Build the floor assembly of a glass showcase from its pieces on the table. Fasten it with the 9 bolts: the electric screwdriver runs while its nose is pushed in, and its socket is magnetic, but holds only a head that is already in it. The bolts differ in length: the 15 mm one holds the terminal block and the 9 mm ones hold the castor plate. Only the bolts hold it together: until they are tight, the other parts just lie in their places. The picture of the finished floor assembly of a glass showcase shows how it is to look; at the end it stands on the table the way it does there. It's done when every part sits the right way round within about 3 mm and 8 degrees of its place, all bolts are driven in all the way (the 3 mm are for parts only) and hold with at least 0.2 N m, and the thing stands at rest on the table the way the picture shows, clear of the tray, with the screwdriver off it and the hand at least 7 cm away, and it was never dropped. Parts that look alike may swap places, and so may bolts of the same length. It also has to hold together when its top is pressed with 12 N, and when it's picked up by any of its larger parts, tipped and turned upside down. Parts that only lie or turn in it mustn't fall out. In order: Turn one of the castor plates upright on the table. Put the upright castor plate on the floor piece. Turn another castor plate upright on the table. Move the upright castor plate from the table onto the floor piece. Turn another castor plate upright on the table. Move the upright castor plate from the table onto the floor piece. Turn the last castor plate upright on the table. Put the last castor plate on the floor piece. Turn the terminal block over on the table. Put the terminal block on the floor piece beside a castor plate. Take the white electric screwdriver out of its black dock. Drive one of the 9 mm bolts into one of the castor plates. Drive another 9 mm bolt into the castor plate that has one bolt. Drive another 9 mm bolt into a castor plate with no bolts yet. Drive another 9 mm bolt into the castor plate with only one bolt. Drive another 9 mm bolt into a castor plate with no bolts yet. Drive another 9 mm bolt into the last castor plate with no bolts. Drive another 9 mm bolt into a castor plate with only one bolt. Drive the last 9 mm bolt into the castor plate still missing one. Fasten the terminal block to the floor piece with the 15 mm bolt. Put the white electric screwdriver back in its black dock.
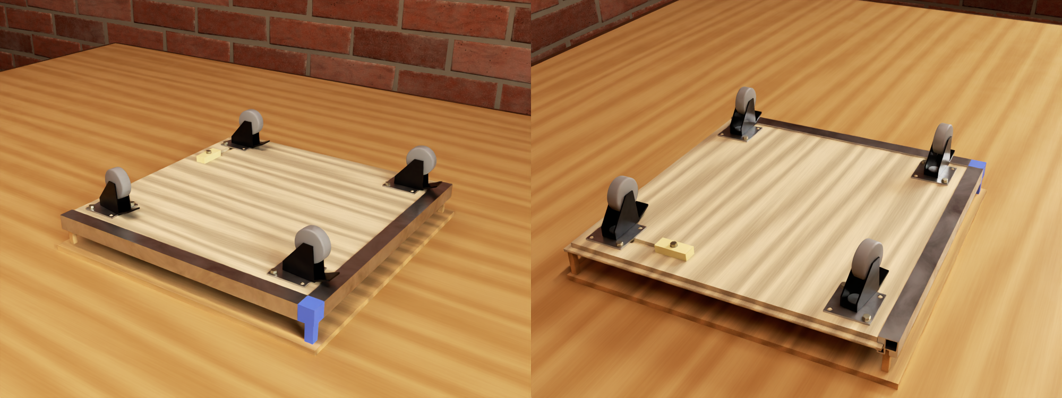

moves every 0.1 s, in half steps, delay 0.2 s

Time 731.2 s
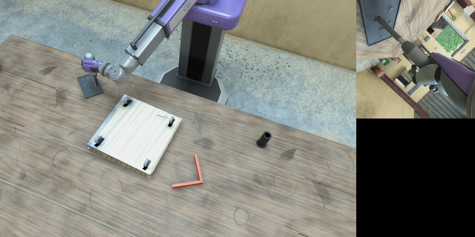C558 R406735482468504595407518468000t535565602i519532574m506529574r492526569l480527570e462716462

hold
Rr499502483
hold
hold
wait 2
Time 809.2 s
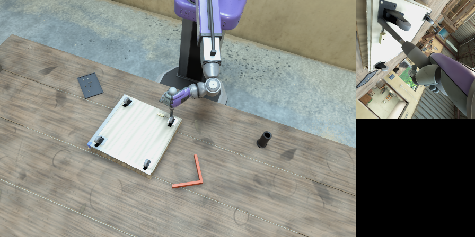C558 R494731425410506544458519411000t535565602i519532574m506529574r492526569l480527570e548710451

R498488502
R500486502l503500480
R498486504t499502499
R498484506
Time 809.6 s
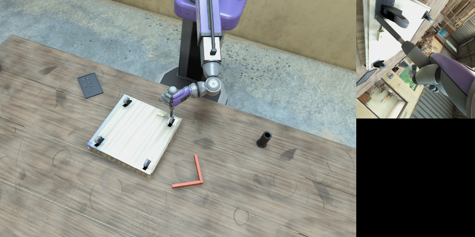C558 R493729425410505544458520411000t535565602i519532574m506529574r492526569l480527570e548709451

R498486506
R498490504
hold
hold
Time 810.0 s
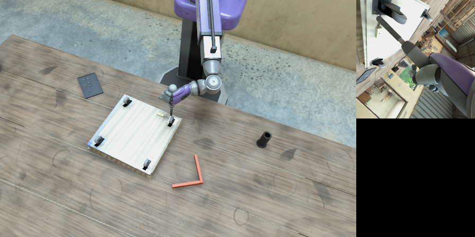C558 R493727426410505544458520411000t535565602i519532574m506529574r492526569l481527570e548707452

hold
Rr499502483l502499480
hold
hold
hold
hold
hold
Rt499503499
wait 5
Rl503500480
Rt498502499
hold
hold
hold
Rr500502483
hold
hold
hold
Rt499502498
hold
Rl502499480
hold
hold
hold
hold
Rt499501500
hold
hold
hold
Rl503500480
R500490504
R499478506
R497462510t499502499
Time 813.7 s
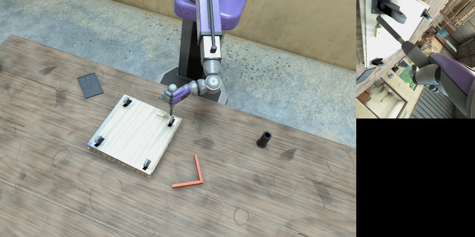C558 R493727426410505544458520411000t535565602i519532574m506529574r492526569l480527570e548706452

R493450515498502498500
R478448524498506498500
R461452537498512500500
R442464547496518500500
